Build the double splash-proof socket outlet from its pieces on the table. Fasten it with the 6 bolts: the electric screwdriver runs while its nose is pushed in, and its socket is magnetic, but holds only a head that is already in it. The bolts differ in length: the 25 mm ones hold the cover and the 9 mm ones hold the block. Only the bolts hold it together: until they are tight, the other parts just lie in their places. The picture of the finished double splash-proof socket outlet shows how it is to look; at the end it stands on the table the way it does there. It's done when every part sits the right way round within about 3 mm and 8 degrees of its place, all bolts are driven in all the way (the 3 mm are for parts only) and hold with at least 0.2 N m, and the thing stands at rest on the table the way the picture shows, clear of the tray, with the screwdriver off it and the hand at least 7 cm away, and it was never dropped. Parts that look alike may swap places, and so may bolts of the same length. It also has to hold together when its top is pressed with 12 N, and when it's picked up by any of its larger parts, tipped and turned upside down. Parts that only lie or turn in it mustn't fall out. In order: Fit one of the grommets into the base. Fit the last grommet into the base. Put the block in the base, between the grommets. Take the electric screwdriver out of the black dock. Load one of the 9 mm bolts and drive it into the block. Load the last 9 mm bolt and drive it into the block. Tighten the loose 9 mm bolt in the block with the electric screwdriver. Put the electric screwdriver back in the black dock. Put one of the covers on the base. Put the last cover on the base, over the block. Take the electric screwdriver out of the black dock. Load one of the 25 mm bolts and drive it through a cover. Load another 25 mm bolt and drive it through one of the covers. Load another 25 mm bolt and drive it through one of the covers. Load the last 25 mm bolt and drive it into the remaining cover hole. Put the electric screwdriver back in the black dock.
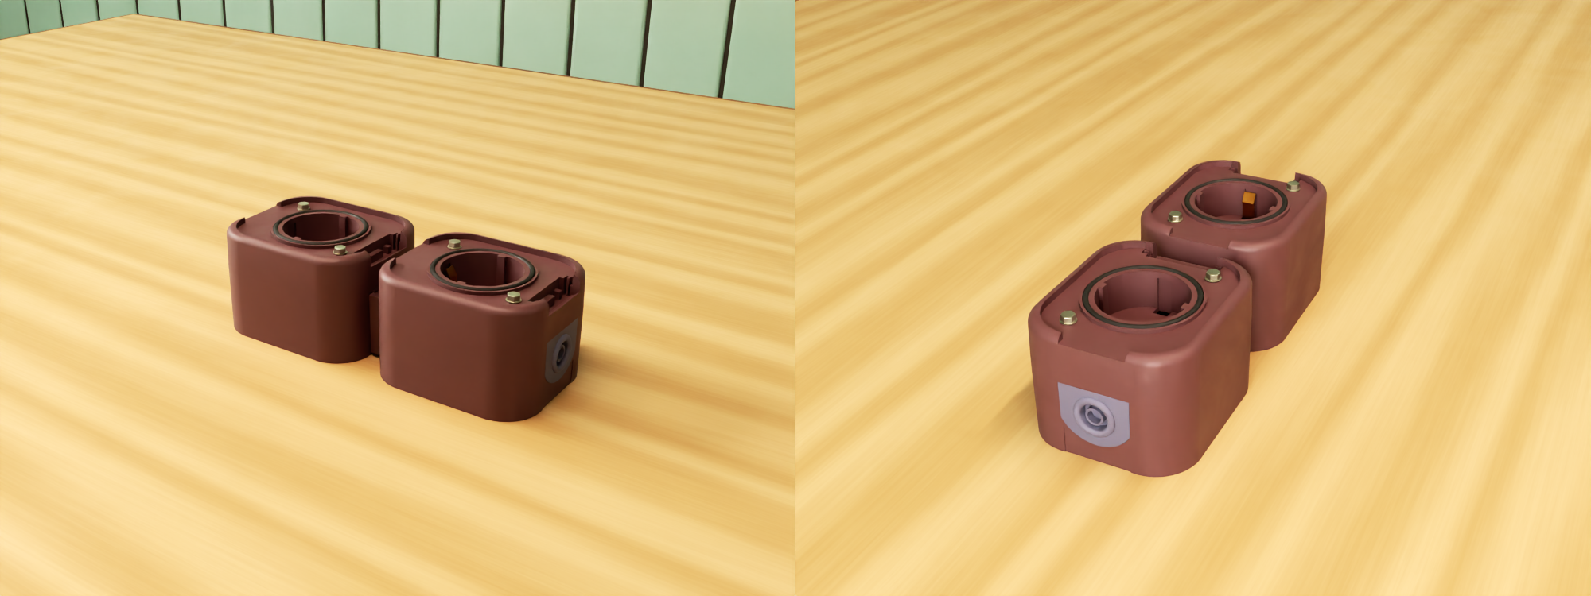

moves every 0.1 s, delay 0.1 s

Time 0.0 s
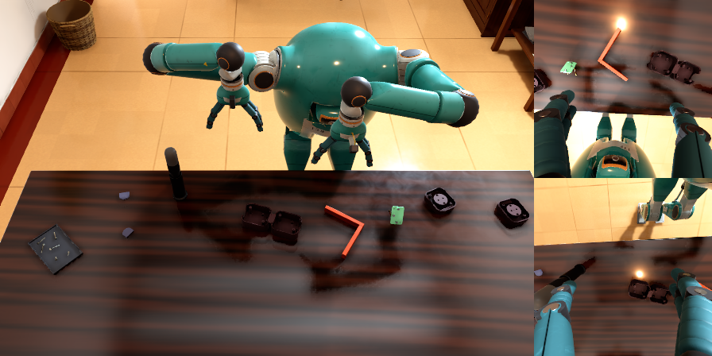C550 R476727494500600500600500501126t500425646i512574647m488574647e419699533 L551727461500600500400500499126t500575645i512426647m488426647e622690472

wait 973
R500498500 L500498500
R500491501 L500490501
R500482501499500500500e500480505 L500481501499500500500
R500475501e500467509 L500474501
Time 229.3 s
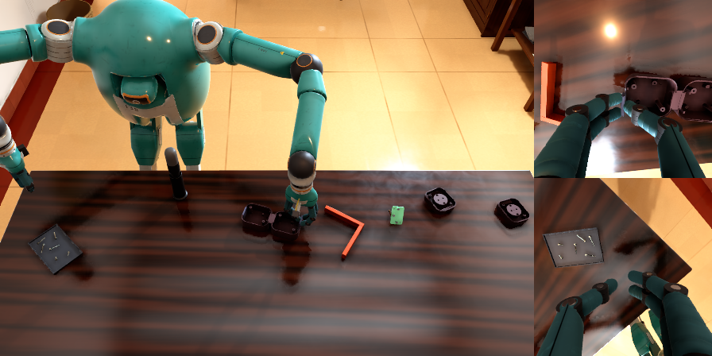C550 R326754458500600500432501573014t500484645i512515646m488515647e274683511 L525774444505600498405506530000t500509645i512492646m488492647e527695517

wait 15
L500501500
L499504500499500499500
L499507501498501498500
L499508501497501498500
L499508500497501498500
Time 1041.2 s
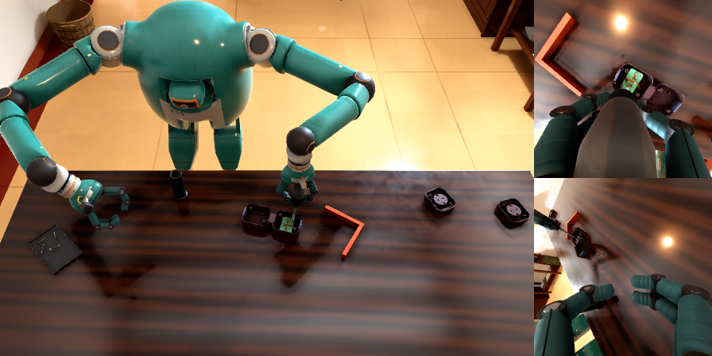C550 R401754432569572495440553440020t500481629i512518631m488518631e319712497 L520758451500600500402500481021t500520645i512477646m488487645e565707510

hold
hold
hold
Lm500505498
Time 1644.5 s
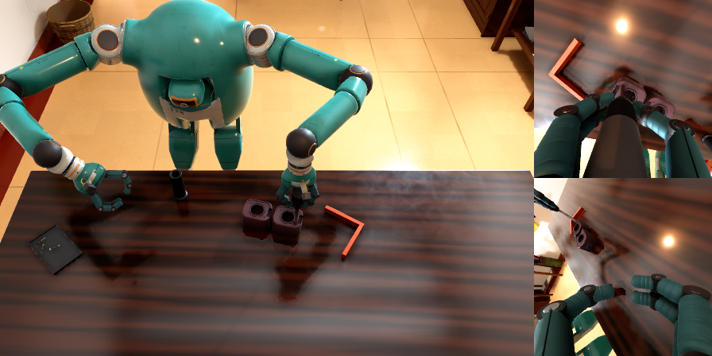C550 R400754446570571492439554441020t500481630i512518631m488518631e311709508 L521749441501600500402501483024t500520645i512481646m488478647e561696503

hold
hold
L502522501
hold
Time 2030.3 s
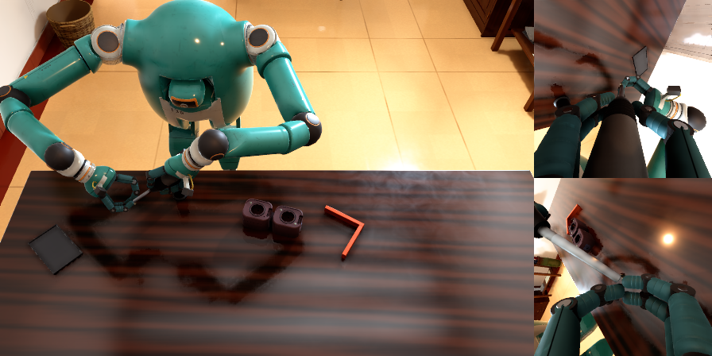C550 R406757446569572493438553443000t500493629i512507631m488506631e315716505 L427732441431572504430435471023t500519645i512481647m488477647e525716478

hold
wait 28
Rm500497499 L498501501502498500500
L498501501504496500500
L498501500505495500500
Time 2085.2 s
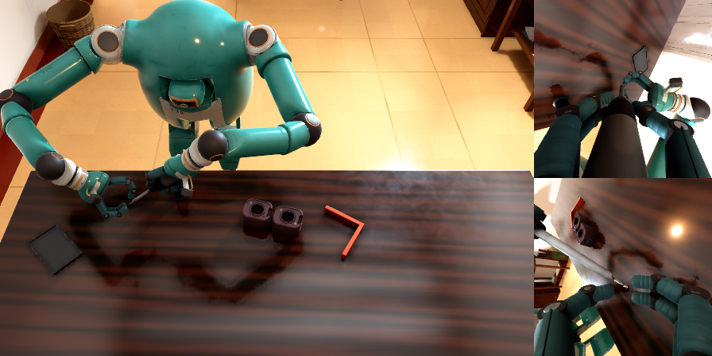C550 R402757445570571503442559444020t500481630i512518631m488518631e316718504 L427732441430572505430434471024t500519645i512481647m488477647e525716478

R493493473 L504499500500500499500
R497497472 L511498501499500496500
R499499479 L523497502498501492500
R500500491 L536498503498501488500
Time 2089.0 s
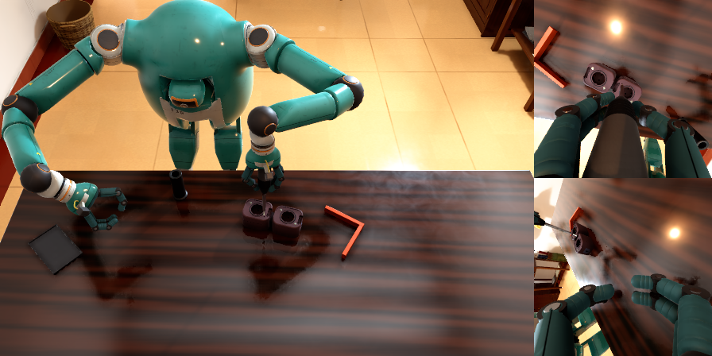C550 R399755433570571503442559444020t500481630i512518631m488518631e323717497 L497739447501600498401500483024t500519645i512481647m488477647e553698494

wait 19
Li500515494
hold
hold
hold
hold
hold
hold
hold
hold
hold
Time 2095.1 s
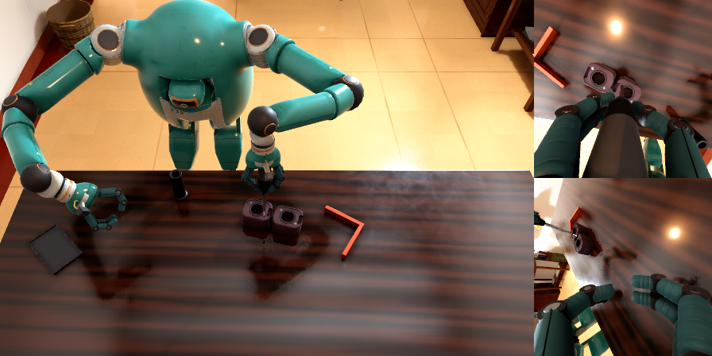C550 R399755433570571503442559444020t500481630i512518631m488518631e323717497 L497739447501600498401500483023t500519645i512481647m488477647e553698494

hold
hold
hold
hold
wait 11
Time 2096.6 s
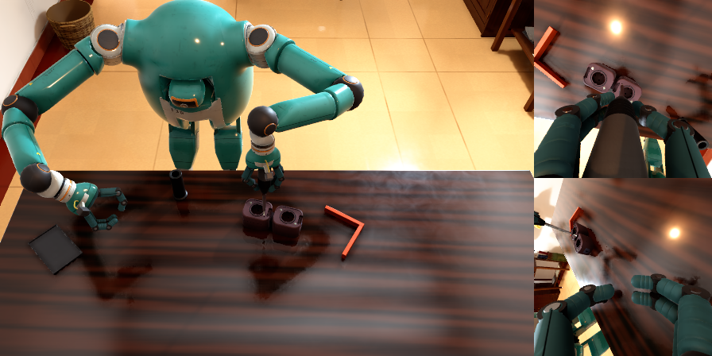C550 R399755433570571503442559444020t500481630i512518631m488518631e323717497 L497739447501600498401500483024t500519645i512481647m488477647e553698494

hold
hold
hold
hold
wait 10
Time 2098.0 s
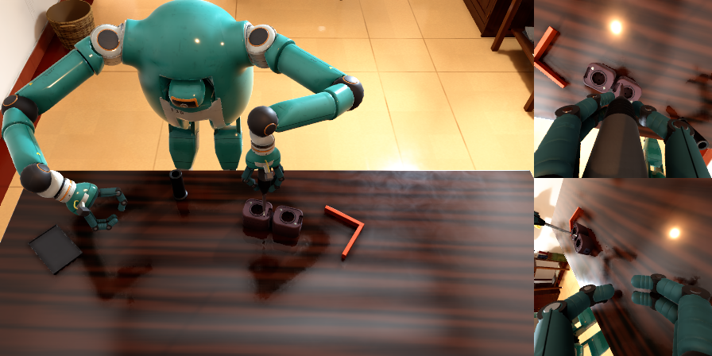C550 R399755433570571503442559444020t500481630i512518631m488518631e323717497 L497739447501600498401500483024t500519645i512481647m488477647e553698494

hold
hold
hold
hold
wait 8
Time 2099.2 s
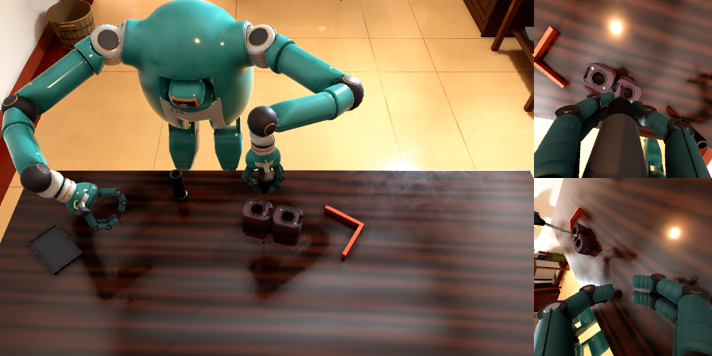C550 R399755433570571503442559444020t500481630i512518631m488518631e323717497 L497739447501600498401500483024t500519645i512481647m488477647e553698494

hold
hold
hold
hold
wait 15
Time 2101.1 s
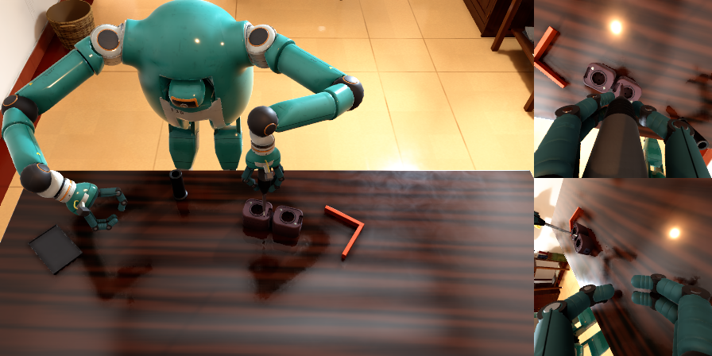C550 R399755433570571503442559444020t500481630i512518631m488518631e323717497 L497739447501600498401500483024t500519645i512481647m488477647e553698494

hold
hold
hold
hold
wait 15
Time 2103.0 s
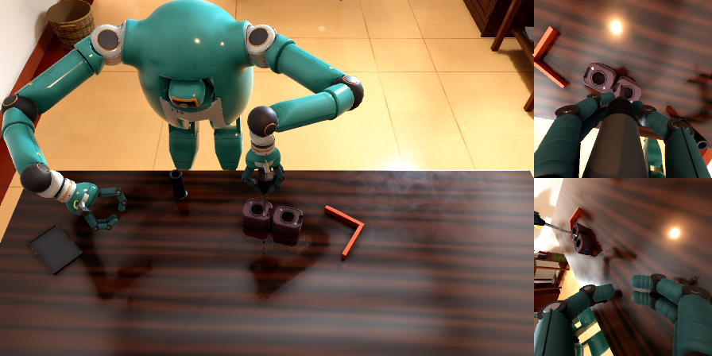C550 R399755433570571503442559444020t500481630i512518631m488518631e323717497 L497739447501600498401500483024t500519645i512481647m488477647e553698494

hold
hold
hold
hold
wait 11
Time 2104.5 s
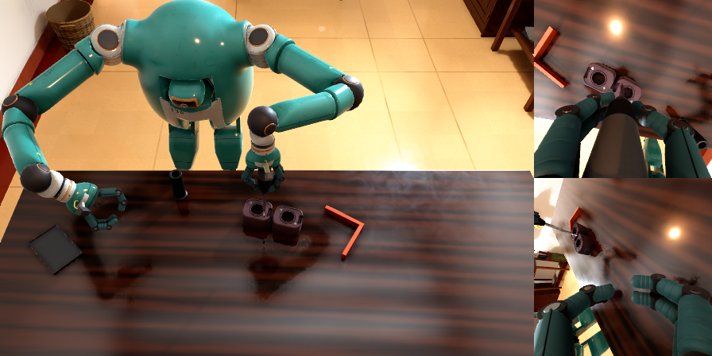C550 R399755433570571503442559444020t500481630i512518631m488518631e323717497 L497739447501600498401500483024t500519645i512481647m488477647e553698494

hold
hold
hold
hold
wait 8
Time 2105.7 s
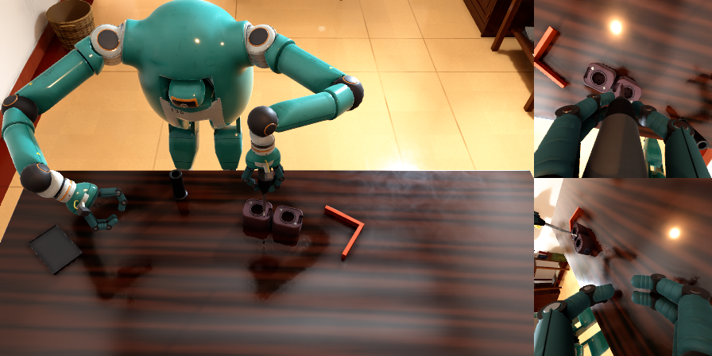C550 R399755433570571503442559444020t500481630i512518631m488518631e323717497 L497739447501600498401500483024t500519645i512481647m488477647e553698494

hold
hold
hold
hold
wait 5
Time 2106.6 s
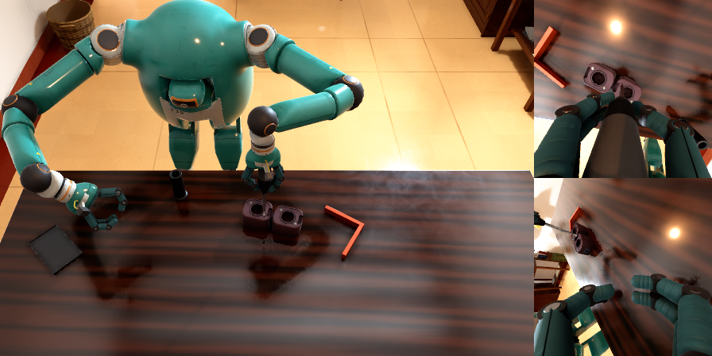C550 R399755433570571503442559444020t500481630i512518631m488518631e323717497 L497739447501600498401500483024t500519645i512481647m488477647e553698494

hold
hold
hold
hold
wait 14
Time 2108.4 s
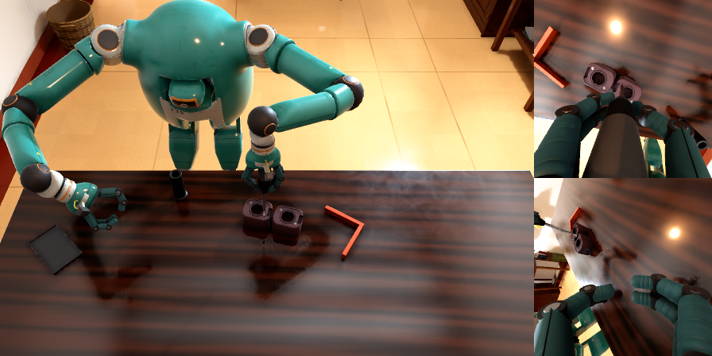C550 R399755433570571503442559444020t500481630i512518631m488518631e323717497 L497739447501600498401500483024t500519645i512481647m488477647e553698494

hold
hold
hold
hold
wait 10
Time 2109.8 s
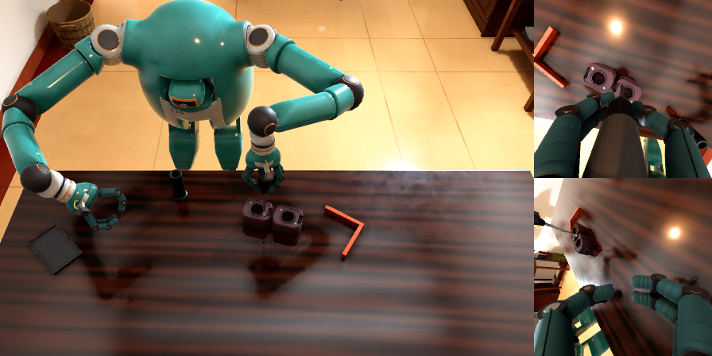C550 R399755433570571503442559444020t500481630i512518631m488518631e323717497 L497739447501600498401500483024t500519645i512481647m488477647e553698494

hold
hold
hold
hold
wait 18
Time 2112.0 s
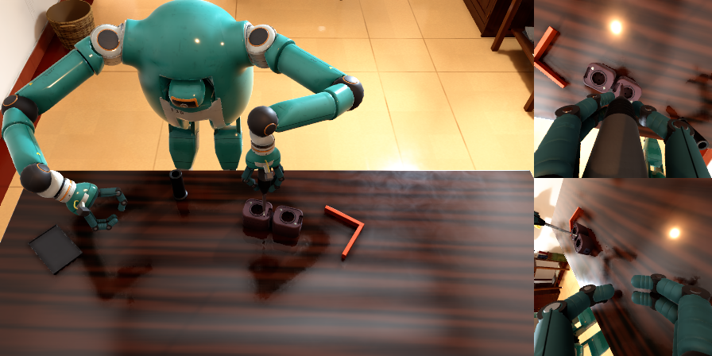C550 R399755433570571503442559444020t500481630i512518631m488518631e323717497 L497739447501600498401500483024t500519645i512481647m488477647e553698494

hold
hold
hold
hold
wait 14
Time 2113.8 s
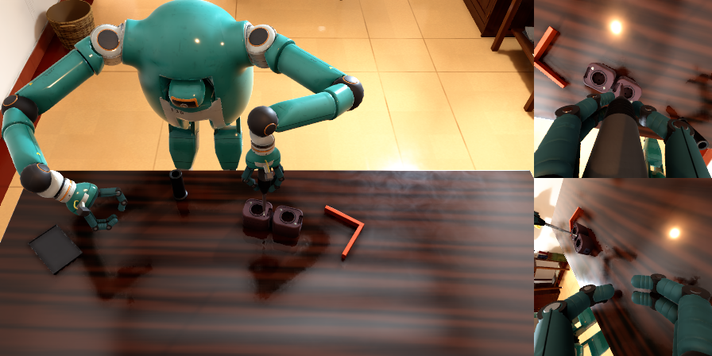C550 R399755433570571503442559444020t500481630i512518631m488518631e323717497 L497739447501600498401500483023t500519645i512481647m488477647e553698494

hold
hold
hold
hold
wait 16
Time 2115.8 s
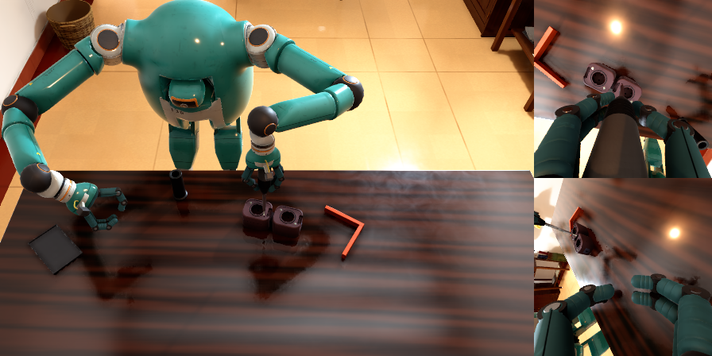C550 R399755433570571503442559444020t500481630i512518631m488518631e323717497 L497739447501600498401500483023t500519645i512481647m488477647e553698494

hold
hold
hold
hold
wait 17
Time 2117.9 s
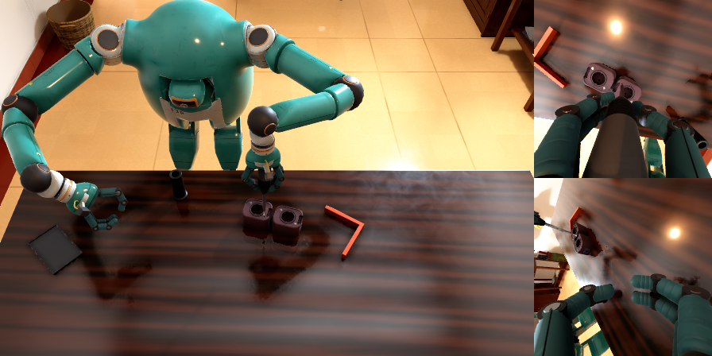C550 R399755433570571503442559444020t500481630i512518631m488518631e323717497 L497739447501600498401500483023t500519645i512481647m488477647e553698494

hold
hold
hold
hold
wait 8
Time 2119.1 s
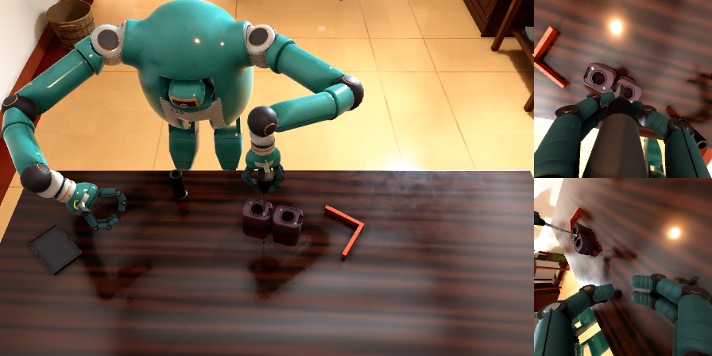C550 R399755433570571503442559444020t500481630i512518631m488518631e323717497 L497739447501600498401500483023t500519645i512481647m488477647e553698494

hold
hold
hold
hold
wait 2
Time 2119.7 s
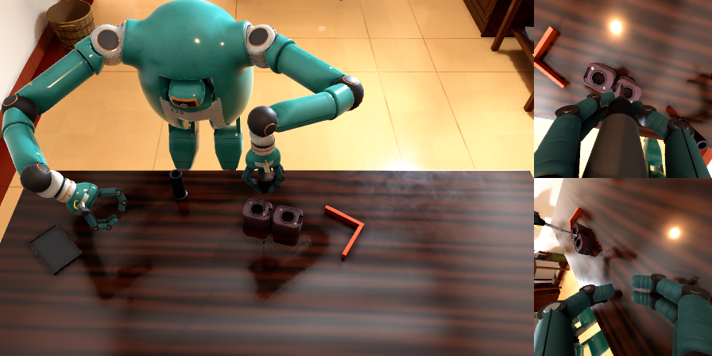C550 R399755433570571503442559444020t500481630i512518631m488518631e323717497 L497739447501600498401500483023t500519645i512481647m488477647e553698494

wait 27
Li500514495
hold
hold
hold
hold
hold
hold
hold
hold
hold
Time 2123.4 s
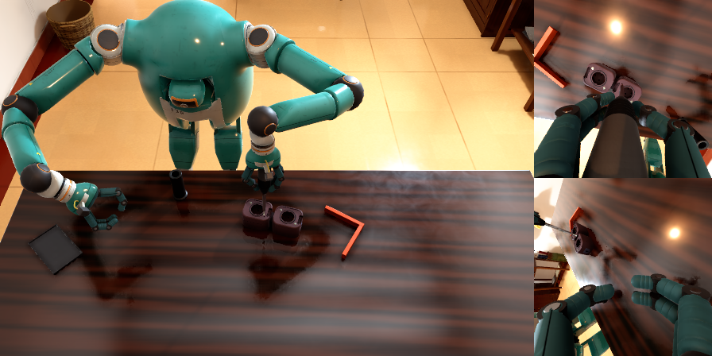C550 R399755433570571503442559444020t500481630i512518631m488518631e323717497 L497739447501600498401500483024t500519645i512481647m488477647e553698494

hold
hold
hold
hold
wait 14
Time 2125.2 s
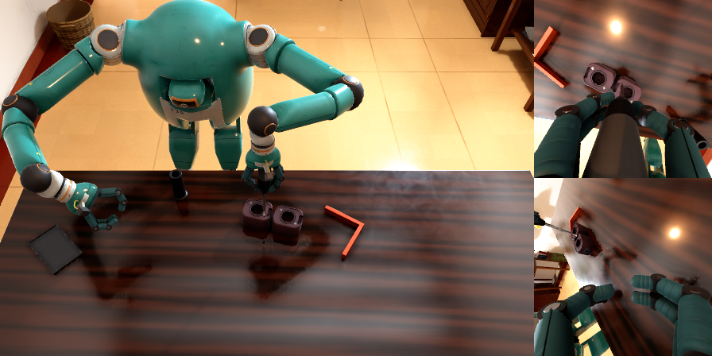C550 R399755433570571503442559444020t500481630i512518631m488518631e323717497 L497739447501600498401500483024t500519645i512481647m488477647e553698494

hold
hold
hold
hold
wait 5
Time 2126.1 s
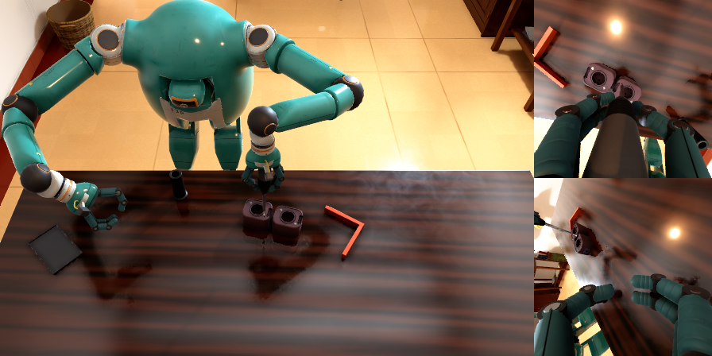C550 R399755433570571503442559444020t500481630i512518631m488518631e323717497 L497739447501600498401500483024t500519645i512481647m488477647e553698494

hold
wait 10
L500501500
L500502500
L500503500
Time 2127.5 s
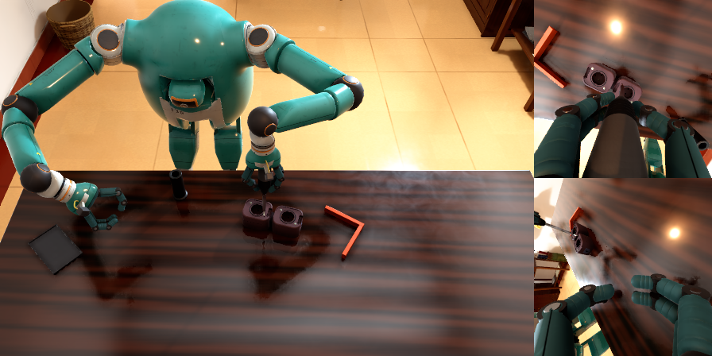C550 R399755433570571503442559444020t500481630i512518631m488518631e323717497 L497740447501600498401500483024t500519645i512481647m488477647e553698494

L500503500
L500503501
L500503501
L500502500
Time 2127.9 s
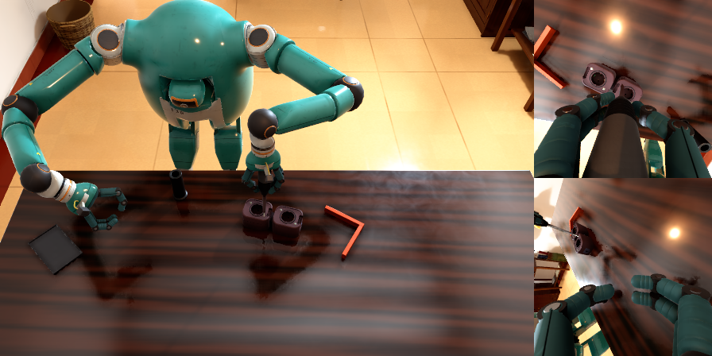C550 R399755433570571503442559444020t500481630i512518631m488518631e323717497 L497741447501600498401500483024t500519645i512481647m488477647e553698494

L500501500
hold
hold
hold
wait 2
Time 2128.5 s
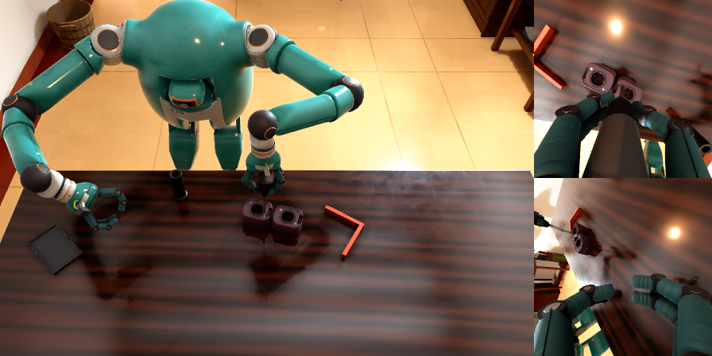C550 R399755433570571503442559444020t500481630i512518631m488518631e323717497 L497742447501600498401500483024t500519645i512481647m488477647e554699494

hold
hold
hold
hold
hold
L500499500
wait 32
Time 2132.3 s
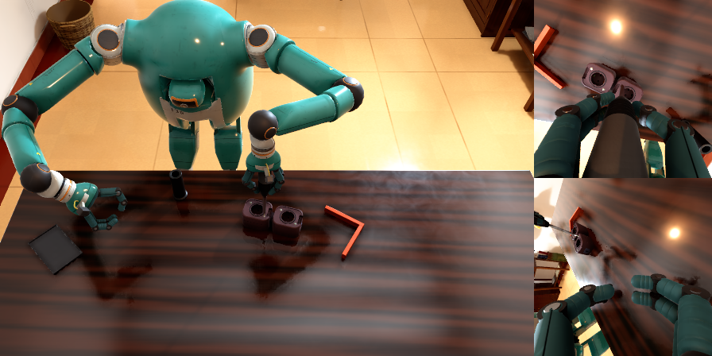C550 R399755433570571503442559444020t500481630i512518631m488518631e323717497 L497742447501600498401500483024t500519645i512481647m488477647e554699495

hold
hold
hold
hold
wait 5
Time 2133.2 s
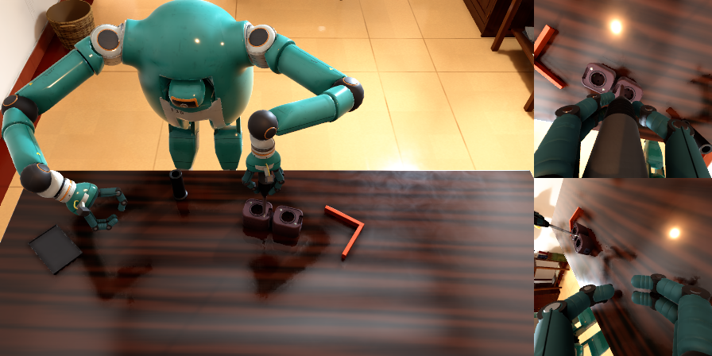C550 R399755433570571503442559444020t500481630i512518631m488518631e323717497 L497742447501600498401500483024t500519645i512481647m488477647e554699495

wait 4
L500501500
L500503500
L499505500
L499506500
L500506500
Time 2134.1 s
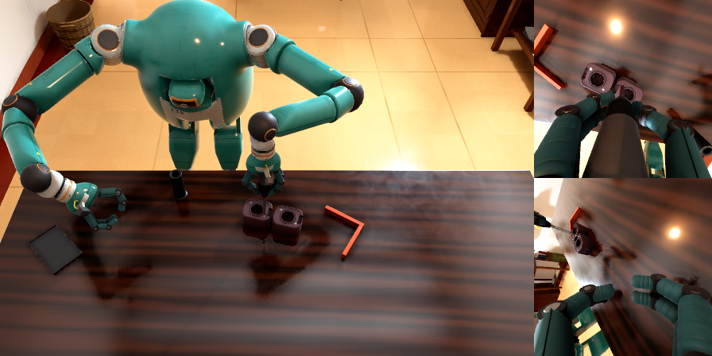C550 R399755433570571503442559444020t500481630i512518631m488518631e323717497 L497744447501600498401500483024t500519645i512481647m488477647e554700495

L500505500m500516494
L500505500t500491497i500507498m500508498
L500503500t500501500i500499500m500500501
L499502501501500500500t500502500i500498500m500499500
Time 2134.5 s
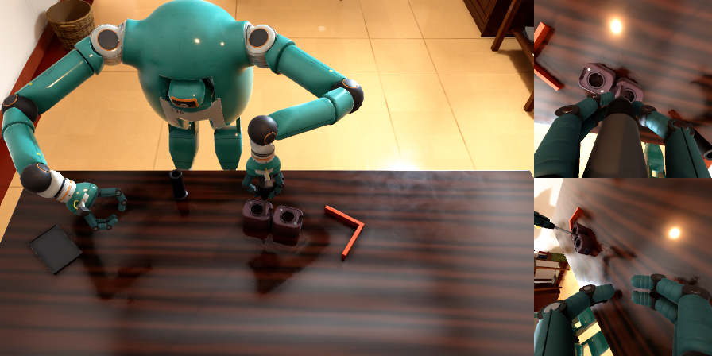C550 R399755433570571503442559444020t500481630i512518631m488518631e323717497 L497746447501600498401501483024t500519645i512481647m488476647e554701495

L499503502502500500500t500502500i500498500m500498500
L500502502502500500500
L500502501
hold
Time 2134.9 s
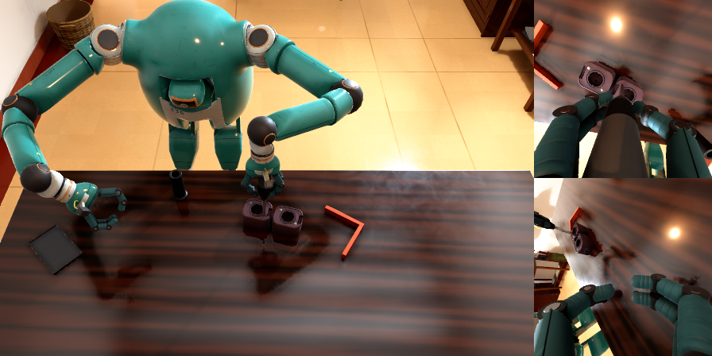C550 R399755433570571503442559444020t500481630i512518631m488518631e323717497 L497747447501600499401501483029t500522645i512478647m488474647e553701494

Lt500496500i500502499m500506499
hold
Lt500499500m500503499
Lt500494498i500508498m500506498
Lt500487495i500513496m500511497
Lt500481492i500517494m500516495
hold
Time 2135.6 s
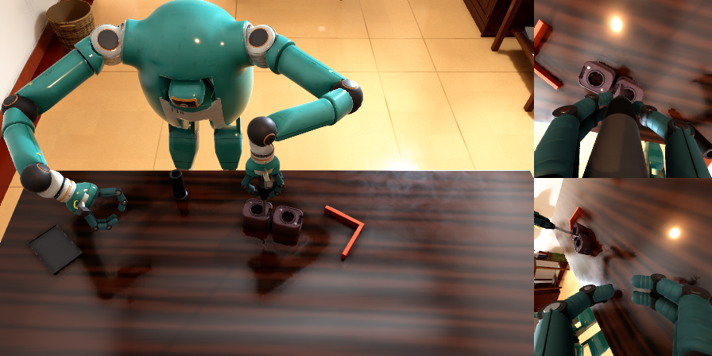C550 R399755433570571503442559444020t500481630i512518631m488518631e323717497 L497747447501600499401501483026t500520645i512479647m488476647e553701494

Li500517494
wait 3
L500505501
L500508501
L500510500
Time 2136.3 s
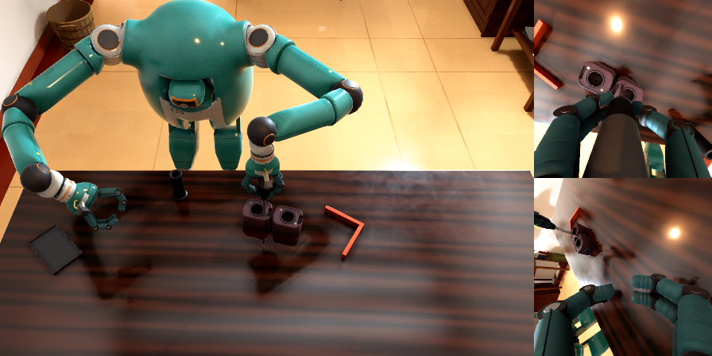C550 R399755433570571503442559444020t500481630i512518631m488518631e323717497 L497747447501600499401501483024t500519645i512480647m488477647e553701494

L500512500
L501514501
L501517501m500516495
L501518501
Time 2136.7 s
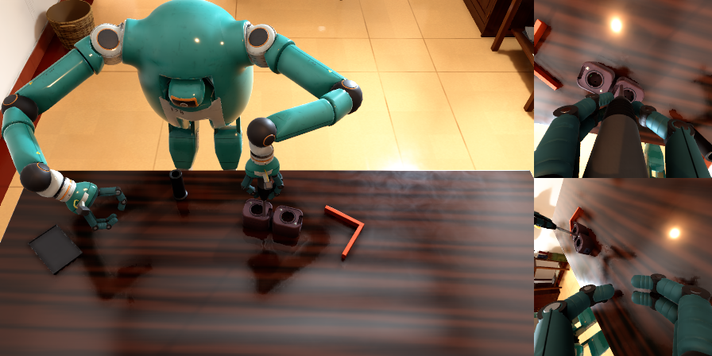C550 R399755433570571503442559444020t500481630i512518631m488518631e323717497 L497748447501600498401501483024t500519644i512480647m488477646e553702494

L501519501
hold
L502520500
hold
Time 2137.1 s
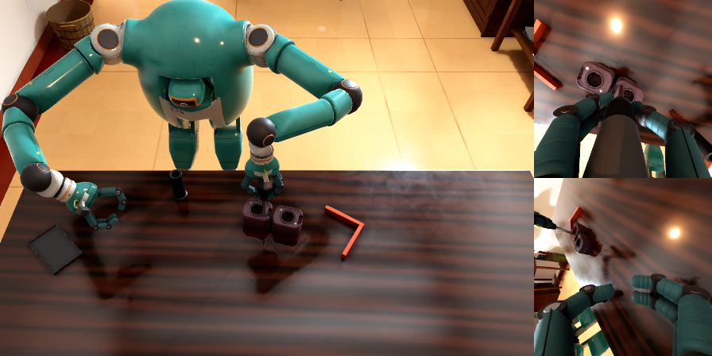C550 R399755433570571503442559444020t500481630i512518631m488518631e323718497 L497748447501600498401501483023t500519644i512480646m488477646e553702494

L501519501
hold
L502519501
L502519501
